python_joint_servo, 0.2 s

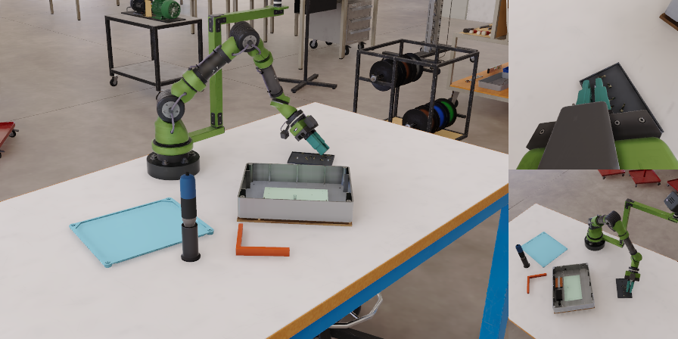R joints -53 44 25 111 -119 64 121, 272 424 32, 74 20 -65, 26 -96 0, 11. Camera 1523 -1155 803, -65 65 -39, 71 71 0
arm.servo_j([-0.926, 0.767, 0.438, 1.933, -2.082, 1.120, 2.120])
arm.gripper.move(0.011)

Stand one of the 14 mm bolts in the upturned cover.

arm.servo_j([-0.906, 0.784, 0.464, 1.934, -2.108, 1.145, 2.119])
